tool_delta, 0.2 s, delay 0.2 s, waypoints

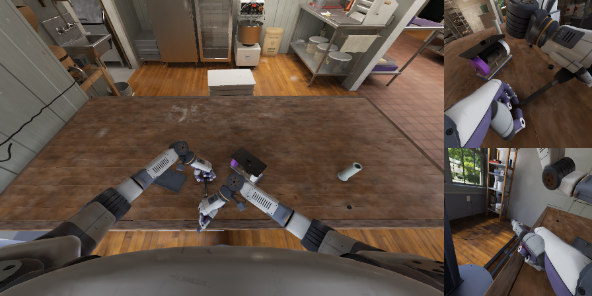R -64 688 129, -16 85 -50, -94 -29 -19, 0, tips 68 94 80, 21 42 76, 5 34 62, -11 31 59, -28 41 70. L -84 704 332, 3 94 -35, -100 0 -9, 2, tips 17 -34 105, 18 -60 107, 7 -43 68, -10 -41 60, -22 -41 55. Base. Head 0 52. Camera 699, 0 79 61, 100 0 0

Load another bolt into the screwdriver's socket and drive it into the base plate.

R523506500501500501500t496502500i500500498m500501497r499502498l500500498 L499500489499499501501t500501501i500499500m500500505r500500503l501501502 B500500500 E500500
